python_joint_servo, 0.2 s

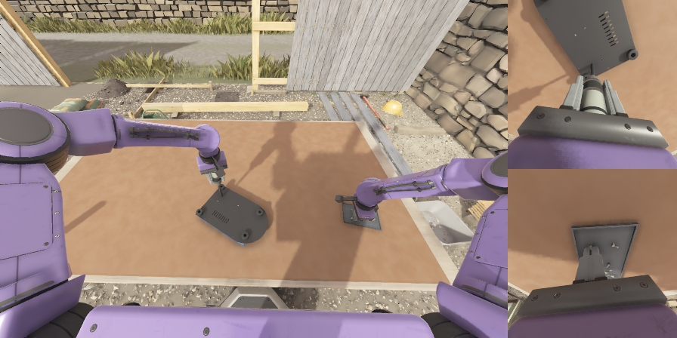R joints 120 38 5 99 -65 -39 142, 448 -430 18, -1 -21 -98, 100 -8 0, 2. L joints 122 24 39 94 -40 -66 84, 530 157 167, 0 0 -100, -34 94 0, 35. Torso joints 767. Base. Camera 126 1 719, 64 1 -77, 2 -100 0
right.servo_j([2.089, 0.659, 0.081, 1.720, -1.133, -0.681, 2.481])
right.gripper.move(0.002)
left.servo_j([2.126, 0.422, 0.685, 1.637, -0.694, -1.152, 1.474])
left.gripper.move(0.035)
torso.move(0.767)
base.move(0.000, 0.000, 0.000)

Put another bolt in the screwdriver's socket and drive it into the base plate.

right.servo_j([2.088, 0.659, 0.083, 1.718, -1.130, -0.684, 2.479])
right.gripper.move(0.000)
left.servo_j([2.118, 0.422, 0.684, 1.633, -0.698, -1.148, 1.471])
left.gripper.move(0.010)
